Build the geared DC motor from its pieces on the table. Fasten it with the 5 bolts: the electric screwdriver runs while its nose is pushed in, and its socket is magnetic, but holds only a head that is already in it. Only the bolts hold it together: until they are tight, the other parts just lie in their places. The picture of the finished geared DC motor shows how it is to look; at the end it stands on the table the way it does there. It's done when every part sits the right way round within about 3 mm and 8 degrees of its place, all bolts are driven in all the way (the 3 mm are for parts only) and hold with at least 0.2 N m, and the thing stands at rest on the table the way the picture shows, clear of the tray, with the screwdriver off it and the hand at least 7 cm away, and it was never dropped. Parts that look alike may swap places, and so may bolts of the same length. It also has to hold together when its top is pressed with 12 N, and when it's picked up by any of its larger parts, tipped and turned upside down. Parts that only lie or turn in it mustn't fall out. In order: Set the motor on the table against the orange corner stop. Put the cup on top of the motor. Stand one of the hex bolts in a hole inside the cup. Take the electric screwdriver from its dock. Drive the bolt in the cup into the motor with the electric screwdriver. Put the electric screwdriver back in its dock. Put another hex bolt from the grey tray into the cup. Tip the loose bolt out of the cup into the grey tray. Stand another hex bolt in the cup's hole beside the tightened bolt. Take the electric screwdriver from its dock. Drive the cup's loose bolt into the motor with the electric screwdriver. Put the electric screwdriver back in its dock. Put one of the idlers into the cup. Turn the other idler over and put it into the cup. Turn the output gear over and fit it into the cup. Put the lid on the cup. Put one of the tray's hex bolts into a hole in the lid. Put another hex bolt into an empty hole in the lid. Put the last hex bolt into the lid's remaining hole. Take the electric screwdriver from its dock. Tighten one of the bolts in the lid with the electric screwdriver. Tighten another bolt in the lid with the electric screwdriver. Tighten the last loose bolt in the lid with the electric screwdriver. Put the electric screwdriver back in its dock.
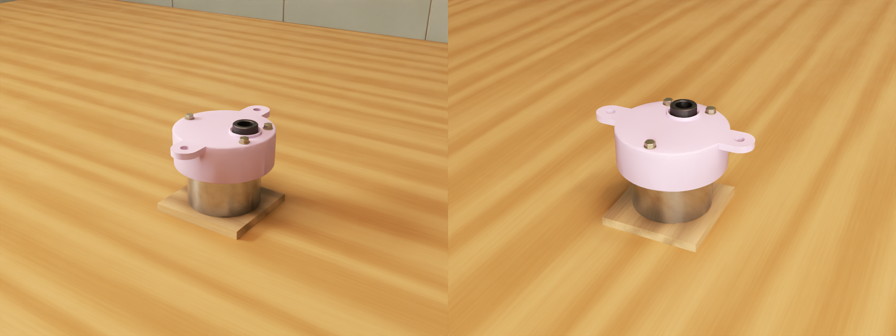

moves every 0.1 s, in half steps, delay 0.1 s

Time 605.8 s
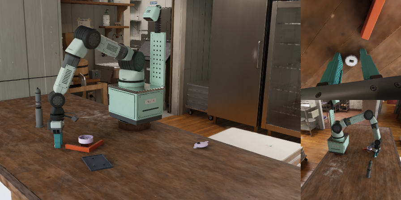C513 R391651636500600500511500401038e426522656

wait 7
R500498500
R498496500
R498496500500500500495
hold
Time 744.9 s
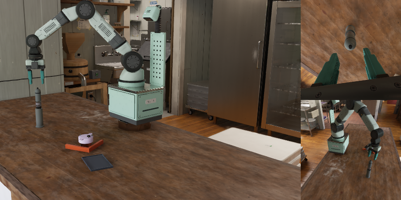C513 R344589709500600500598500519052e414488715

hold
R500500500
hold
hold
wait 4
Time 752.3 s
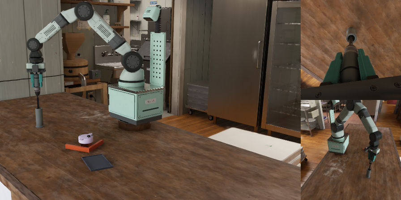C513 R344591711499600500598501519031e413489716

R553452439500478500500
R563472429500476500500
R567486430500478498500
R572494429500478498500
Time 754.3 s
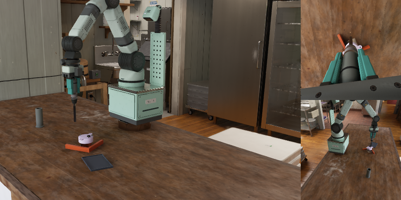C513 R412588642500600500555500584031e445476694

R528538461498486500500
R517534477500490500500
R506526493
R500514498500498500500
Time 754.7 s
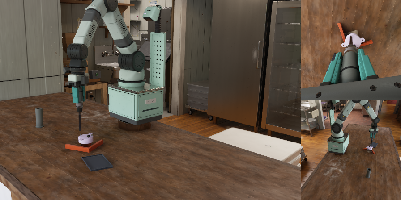C513 R419596633500600500545500589031e443480686

R500504500
hold
hold
hold
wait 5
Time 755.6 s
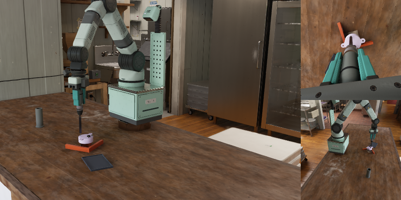C513 R419598633500600500544500590031e442481685

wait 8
R498502502
R498504502
R498504502
hold
hold
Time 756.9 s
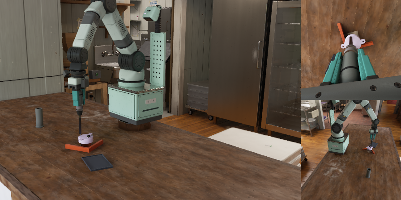C513 R419599633500600500544500590031e442481684

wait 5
R502500502500500502500
hold
hold
hold
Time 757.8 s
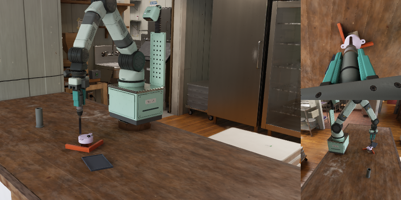C513 R419599633499600500544501590031e442481684

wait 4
R500502500
R500506500
R500508500
hold
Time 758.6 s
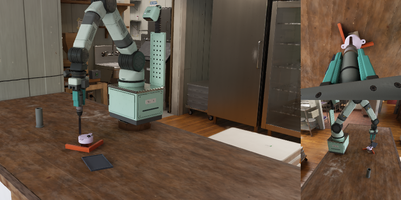C513 R419600633499600499544501590031e442481684

hold
R502506502
R502508502
hold
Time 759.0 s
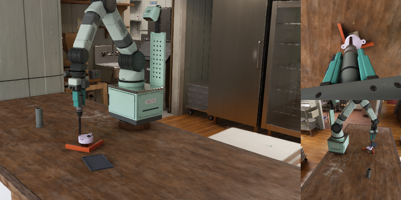C513 R419600633499600499544501590031e442481684

hold
hold
hold
hold
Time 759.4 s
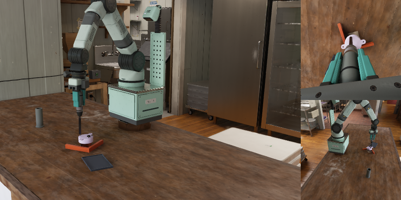C513 R419600633499600499544501590031e442481684

hold
R500508502
hold
hold
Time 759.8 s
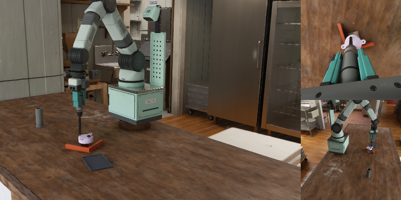C513 R419600633499600499544501590031e442481684

hold
hold
hold
hold
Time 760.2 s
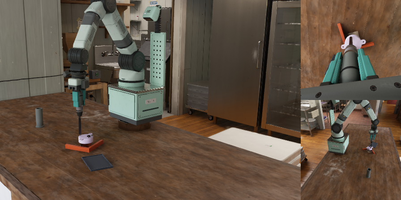C513 R419600633499600499544501590031e442481684

hold
hold
hold
hold
Re471508510
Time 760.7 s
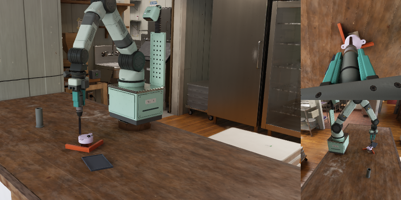C513 R419600633499600499544501590031e442481684

R500508500502500498500
R493508496506500493500
R487508491511500488500
R484508489511500486500
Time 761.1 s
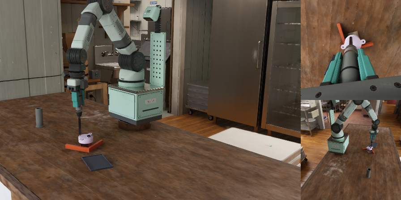C513 R418600633502600502544497590031e437483685

R482510488509500487500
R489510494507500493500
hold
hold
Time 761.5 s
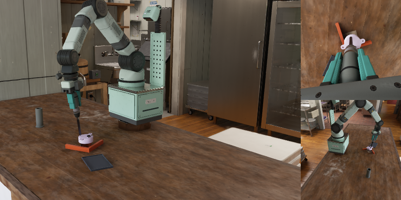C513 R415601630510599508544489589031e431488682

R501508504
hold
R500506502
R500506502
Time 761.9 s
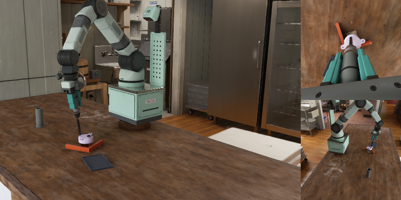C513 R415601630510599507544489589031e431488682

R501508504500500502500
R507506507496500507500
R512506511491500513500
R516506513491500514500
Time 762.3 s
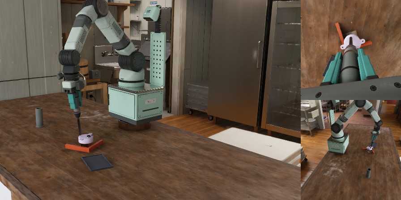C513 R416601631507600506544492590031e432487683

R514506513491500514500
R509504508
hold
hold
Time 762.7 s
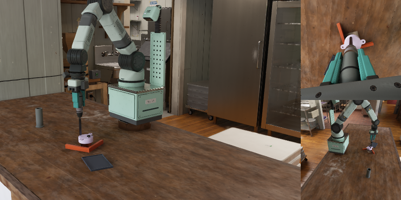C513 R419601633500600500544500590031e437483685

hold
Re489504502
R500506502
R500510502
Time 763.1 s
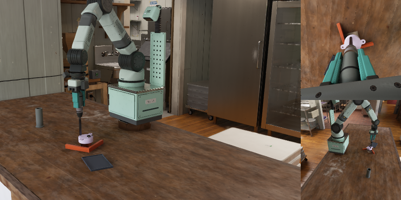C513 R419601633500600501544499590031e437483685

R500512502
hold
R500510502
R500512502
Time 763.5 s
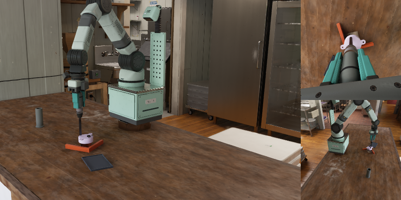C513 R419602633500600501544499590031e436483685

R500512502
hold
R500512502
R500514502
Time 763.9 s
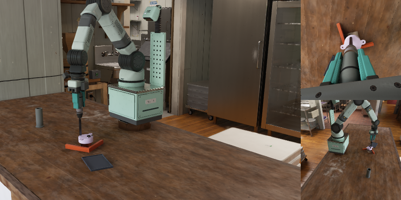C513 R419602633500600501544499590031e436484685

hold
hold
hold
hold
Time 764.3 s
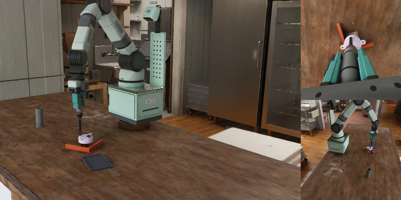C513 R418602633500600501544499590031e436484685

hold
hold
hold
R500514502
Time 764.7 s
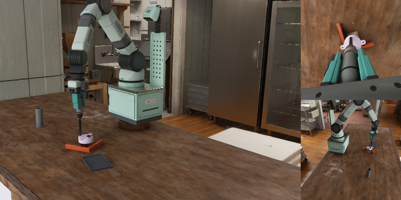C513 R418602633500600501544499590031e436484685

hold
hold
hold
hold
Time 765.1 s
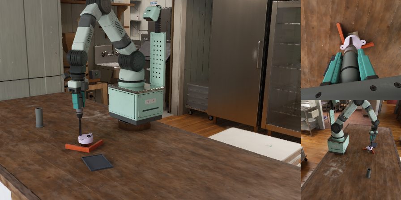C513 R418602633500600501544499590031e436484685

hold
hold
hold
hold
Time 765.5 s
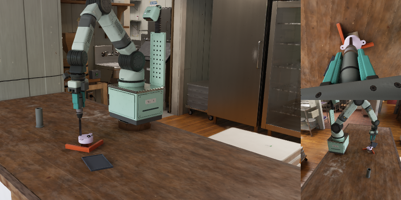C513 R418602633500600501544499590031e436484685

R500514502
hold
hold
hold
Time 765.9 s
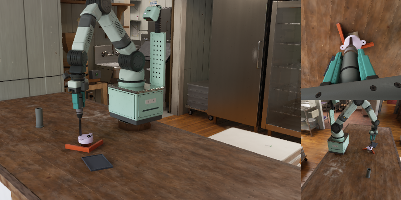C513 R418602633500600501544499590031e436484685

R500512502
hold
hold
R500514502
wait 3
R502512502
hold
R500514502
hold
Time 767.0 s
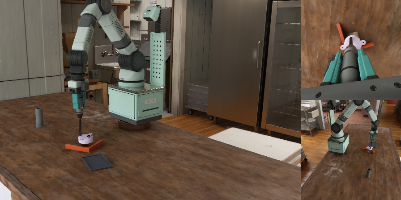C513 R419602633500600501544499590031e436484685

hold
hold
hold
hold
Re476510505
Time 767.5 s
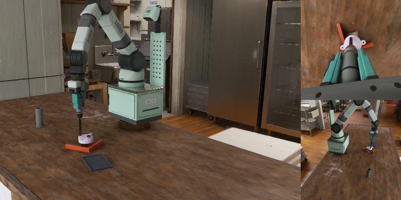C513 R418602633500600501544499590031e436484685

hold
hold
R498510498504500501500
R494506491509500498500
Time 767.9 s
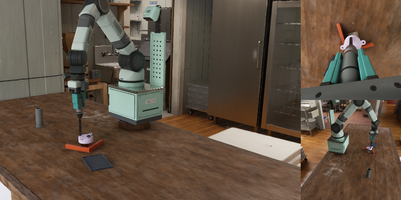C513 R418602633500600501544499590031e433485686

R490506480518500491500
R486510471525502489500
R483516464531500488500
R483518464531500486500
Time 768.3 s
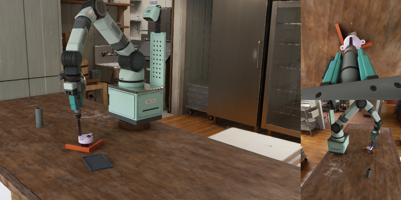C513 R416602628506599513544485589031e429491680

R486518471525500487500
R492516480516500491500
R496506491507500495500
R499494496
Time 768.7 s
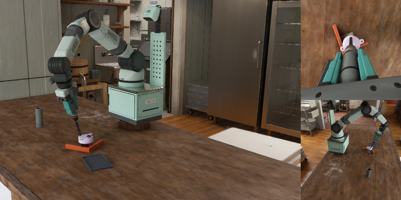C513 R413604622515594532541465584031e424505669

R500482500
R500474500
R501464506493500505500
R507464516484500509500
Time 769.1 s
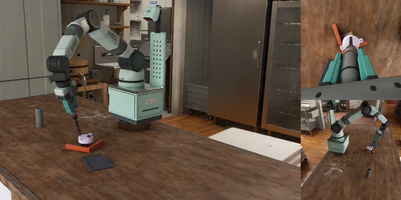C513 R413601622515593532541465584031e425504669

R512470529473500513500
R517476538468500516500
R518484540468500516500
R519490537471500514500
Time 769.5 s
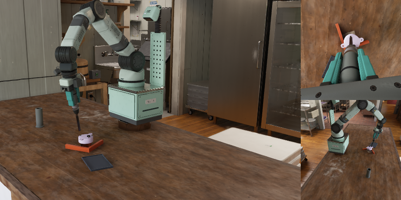C513 R415595627506599515544484588031e430489681

R513494525480500510500
hold
hold
hold
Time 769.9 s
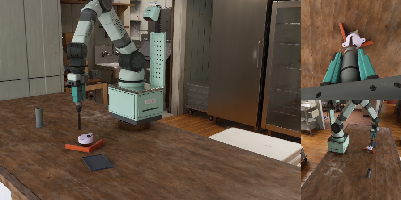C513 R418594632499600500544500590031e436481690

hold
hold
hold
hold
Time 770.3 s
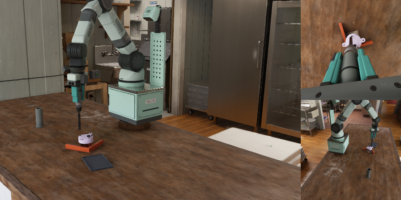C513 R418594632499600501544500590031e436481690

hold
hold
hold
hold
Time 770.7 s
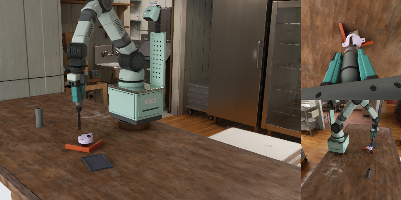C513 R418594632499600501544500590031e436481690

hold
hold
hold
hold
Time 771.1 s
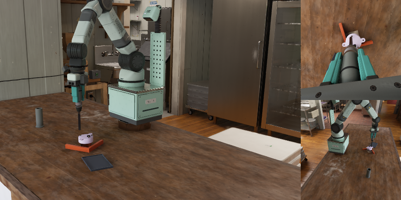C513 R418594632499600501544500590031e436481690

hold
hold
hold
hold
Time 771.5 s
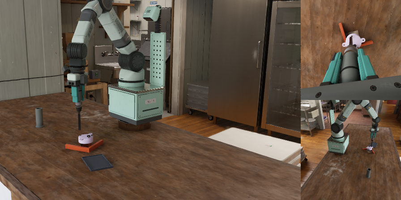C513 R418594632499600501544500590031e436481690

hold
hold
hold
hold
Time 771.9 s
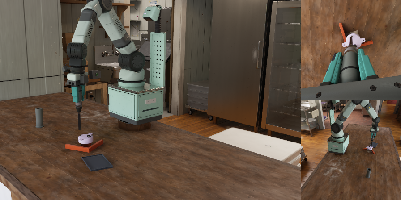C513 R418594632499600501544500590031e436481690

hold
hold
hold
hold
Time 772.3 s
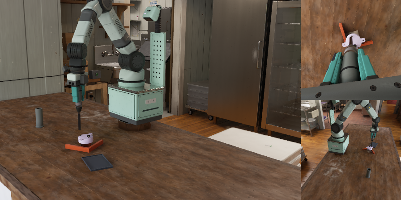C513 R418594632499600501544500590031e436481690

hold
hold
hold
hold
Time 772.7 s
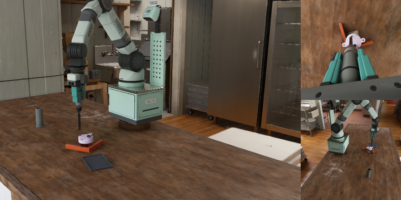C513 R418594632499600501544500590031e436481690

hold
hold
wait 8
R504498501
R508498500500498500500
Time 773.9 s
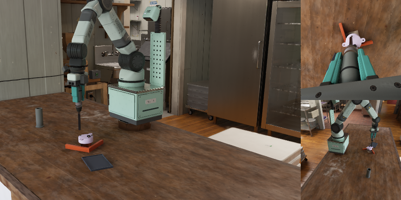C513 R418594632499600501544500590031e436481690

R523498499500494500500
R539498500500492500500
R551500498500498500500
R558504497498504498500
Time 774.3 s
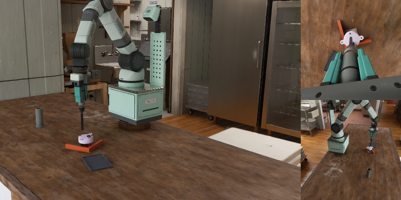C513 R423594632499600501541500591031e438480690

R545512499500506498500
R531520500
R514518501500502500500
R504510499
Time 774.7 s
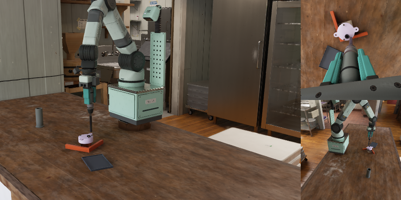C513 R432597632500600501544499590031e441480688

hold
hold
hold
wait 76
R498498498502500500500
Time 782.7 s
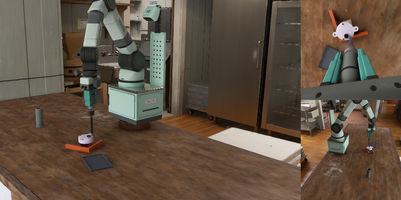C513 R433598632500600500544500590031e441480687

hold
hold
R500500500
hold
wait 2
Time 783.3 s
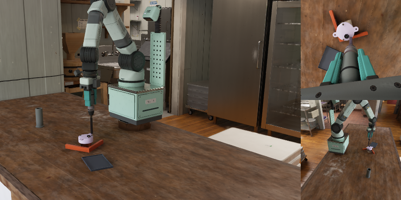C513 R432598631500600501544499590031e441481686

R500500500
R500504500
R500506500
R500508500
R500508500
R500508500
